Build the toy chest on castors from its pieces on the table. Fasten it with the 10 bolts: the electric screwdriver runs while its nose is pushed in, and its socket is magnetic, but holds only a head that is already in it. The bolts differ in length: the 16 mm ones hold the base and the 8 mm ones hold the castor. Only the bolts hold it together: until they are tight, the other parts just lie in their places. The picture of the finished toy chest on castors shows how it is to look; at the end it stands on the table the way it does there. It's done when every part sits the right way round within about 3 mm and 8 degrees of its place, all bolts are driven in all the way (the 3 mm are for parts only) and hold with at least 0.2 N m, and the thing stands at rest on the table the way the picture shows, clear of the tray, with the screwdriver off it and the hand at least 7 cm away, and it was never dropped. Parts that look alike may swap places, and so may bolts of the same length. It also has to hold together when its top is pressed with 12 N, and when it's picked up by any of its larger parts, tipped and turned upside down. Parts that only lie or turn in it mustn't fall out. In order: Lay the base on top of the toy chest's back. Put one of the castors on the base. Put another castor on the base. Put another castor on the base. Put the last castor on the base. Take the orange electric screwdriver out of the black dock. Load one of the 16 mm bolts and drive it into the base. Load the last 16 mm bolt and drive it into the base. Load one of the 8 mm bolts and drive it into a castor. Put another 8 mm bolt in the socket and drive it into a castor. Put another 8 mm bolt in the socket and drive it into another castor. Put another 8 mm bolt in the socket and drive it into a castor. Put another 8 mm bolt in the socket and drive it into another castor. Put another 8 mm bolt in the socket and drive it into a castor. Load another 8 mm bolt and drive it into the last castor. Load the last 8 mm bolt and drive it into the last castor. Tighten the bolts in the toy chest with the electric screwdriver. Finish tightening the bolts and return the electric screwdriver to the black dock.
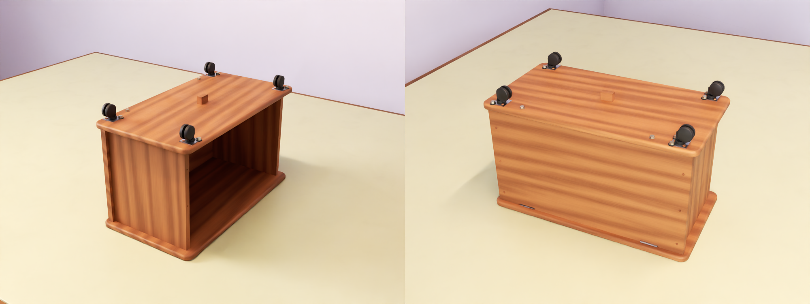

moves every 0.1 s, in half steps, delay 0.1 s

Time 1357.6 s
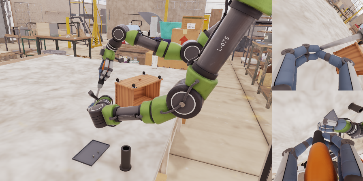C522 R461577486476589461551477417019t500482645i512520646m488517647e567540475 L454610472452542577559451564000t500504629i512496631m488496631e541559383

hold
hold
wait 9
Li500501499
L504498499t500500501m500501499
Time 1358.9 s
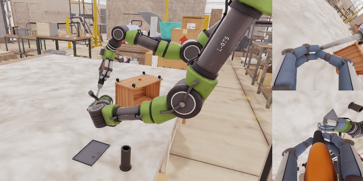C522 R461577486476589461551477417019t500482645i512520646m488517647e567539475 L454610472452542577559451564000t500504628i512496631m488496631e541559383

L504500499
L505504497
L503508496t500501500i500500499
L501512494t500499499i500502499m500503499
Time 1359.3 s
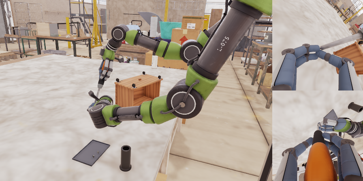C522 R462577486477589461551476417019t500482645i512520646m488517647e567539475 L454611471452542577560451564000t500504629i512496631m488495631e541559383

L499514494
L499514494t500499500i500501500m500501499
L499510494t500500501i500499500
L503508494
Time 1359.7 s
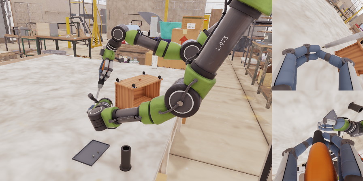C522 R461577486477589461550477417019t500482645i512520646m488517647e567539475 L454613470452542577559451564000t500504629i512497630m488496631e540559383

Lm500501500
hold
hold
Lm500501499
hold
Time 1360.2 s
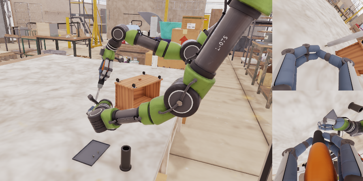C522 R461577486477589461550477417019t500482645i512520646m488517647e567539475 L454614470452542577559451564000t500505630i512496630m488495631e539558383

hold
hold
L502496500
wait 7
R504490501
R506484503
R512470511
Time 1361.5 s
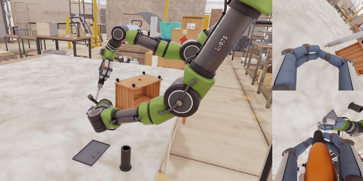C522 R462577486477589461550477417019t500482645i512520646m488517647e567539475 L453614470452542577559451564000t500505630i512496630m488495631e539558383

R520458522502500498500
R543452541509498496500
R569452556518498489500
R587454568523498486500
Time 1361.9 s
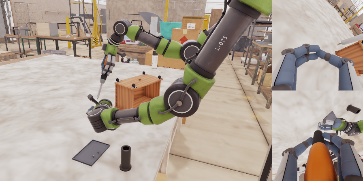C522 R466571490478590463551478416019t500482645i512520646m488517647e568540476 L453614470452542577559451564000t500505630i512496630m488495631e539558383

R594452573527498485500
R595452576528498483500
R596452574528498483500
R596454574528498483500
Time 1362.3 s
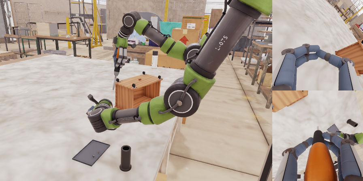C522 R481563503487597478550487414019t500482645i512520646m488517647e573544478 L454614470452542577559451564000t500505630i512496630m488495631e539558383

R596456572528496483500
R596460570528496483500
R595466565526498483500
R574488549519498487500
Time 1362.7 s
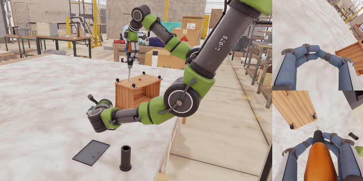C522 R498557515496600493551496414019t500482645i512520646m488517647e577547480 L454614470452542577559451564000t500505630i512496630m488495631e539558383

R547512530512500490500
R522524512
R507520503
R502510500
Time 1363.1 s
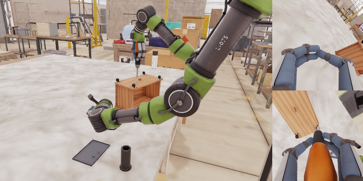C522 R506558520501600500551499414019t500482645i512520646m488517647e581549480 L454614470452542577559451564000t500505630i512496630m488495631e539558383

hold
hold
hold
hold
hold
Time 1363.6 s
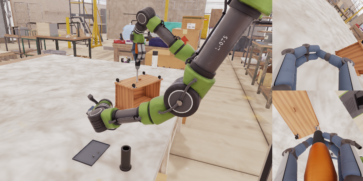C522 R505559521502600500550499414019t500482645i512520646m488517647e582550480 L454614470452542577559451564000t500505630i512496630m488495631e539558383

hold
hold
hold
hold
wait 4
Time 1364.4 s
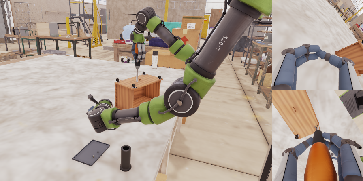C522 R505559521502600500550499414019t500482645i512520646m488517647e582550480 L454614470452542577559451564000t500505630i512496630m488495631e539558383

hold
hold
hold
hold
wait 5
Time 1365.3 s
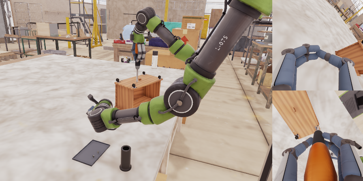C522 R505559521502600500550499414019t500482645i512520646m488517647e582550480 L454614470452542577559451564000t500505630i512496630m488495631e539558383

hold
hold
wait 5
R504498499
R504504499
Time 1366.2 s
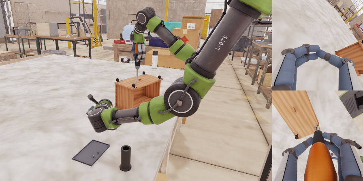C522 R505559521502600500550499414019t500482645i512520646m488517647e582550480 L454614470452542577559451564000t500505630i512496630m488495631e539558383

R505512497
R503518496
R503522496
R500520498
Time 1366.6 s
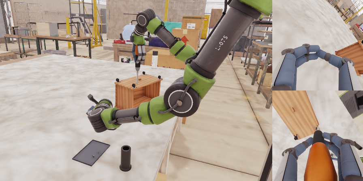C522 R506562520502600500550499414019t500482645i512520646m488517647e583551479 L454614470452542577559451564000t500505630i512496630m488495631e539558383

R500514498
R500506498
hold
hold
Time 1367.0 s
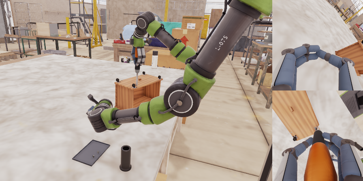C522 R505565520502600500550499414019t500482645i512520646m488517647e584551479 L454614470452542577559451564000t500505630i512496630m488495631e539558383

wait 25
R500498500
R500500502
R498502502
R500502500
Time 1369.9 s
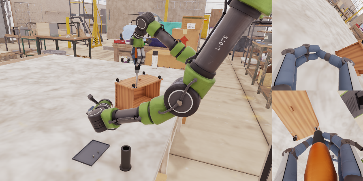C522 R505565520502600500551499414019t500482645i512520646m488517647e584551479 L454614470452542577559451564000t500505630i512496630m488495631e539558383

R502504498
R502506498
R502506498
hold
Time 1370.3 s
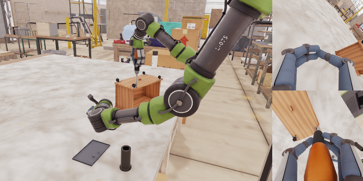C522 R505567520502600500550499414019t500482645i512520646m488517647e584551478 L454614470452542577559451564000t500505630i512496630m488495631e539558383

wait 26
R502500500
R502508500
R504516501
R504522499
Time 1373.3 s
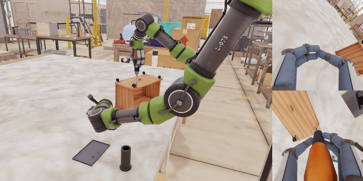C522 R505567520502600500551499414019t500482645i512520646m488517647e584552478 L454614470452542577559451564000t500505630i512496630m488495631e539558383

R502524498
R502522498
R502524500
R502528500t500520490i500483494m500483493
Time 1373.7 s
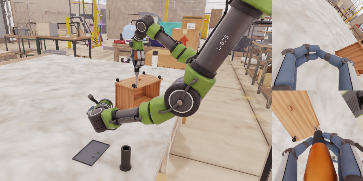C522 R505569520501600501551500414019t500482645i512520646m488517647e585552478 L454614470452542577559451564000t500505630i512496630m488495631e539558384

hold
Rt500520491
hold
R504524499
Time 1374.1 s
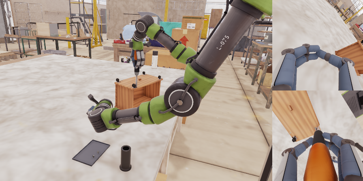C522 R504569520502600501551500414019t500483644i512520646m488517646e585552478 L454614470452542577560451564000t500505630i512496630m488495631e539558384

hold
hold
hold
R506524499
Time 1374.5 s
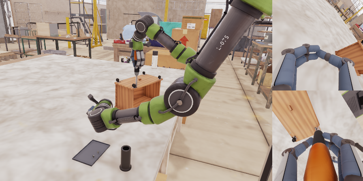C522 R504569520502600501551500414019t500483644i512520646m488517646e585552478 L454614470452542577559451564000t500505630i512496630m488495631e539558384

hold
hold
R504524499
R504526499
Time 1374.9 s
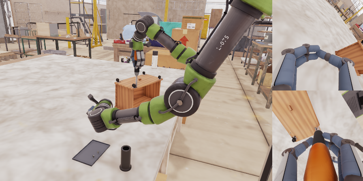C522 R504569520502600501551500414019t500483644i512520646m488517646e585552478 L454614470452542577559451564000t500505630i512496630m488495631e539558384

hold
hold
hold
hold
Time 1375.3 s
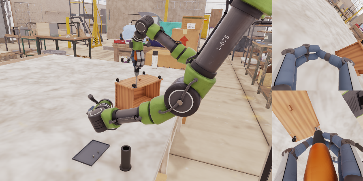C522 R504569520502600501551500414019t500483644i512520646m488517646e585552478 L454614470452542577559451564000t500505630i512496630m488495631e539558384

hold
hold
hold
R504526501
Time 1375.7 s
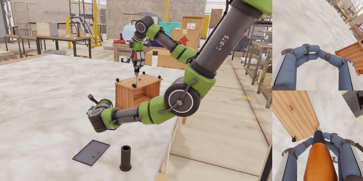C522 R504569520502600501551500414019t500483644i512520646m488517646e585552478 L454614470452542577559451564000t500505630i512496630m488495631e539558384

hold
hold
hold
hold
